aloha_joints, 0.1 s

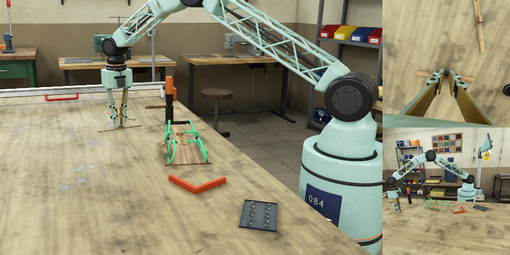R joints 74 57 67 0 56 27, 304 -937 31, 0 1 -100, -98 20 1, 16. Torso joints 9. Base. Camera 1216 564 547, -64 -71 -30, -74 67 1
[1.291, 0.990, 1.174, 0.001, 0.979, 0.478, 0.09, 0.009, 0.000, 0.000, 0.000]

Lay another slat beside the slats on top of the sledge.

[1.291, 0.982, 1.177, 0.001, 0.984, 0.478, 0.05, 0.009, 0.000, 0.000, 0.000]
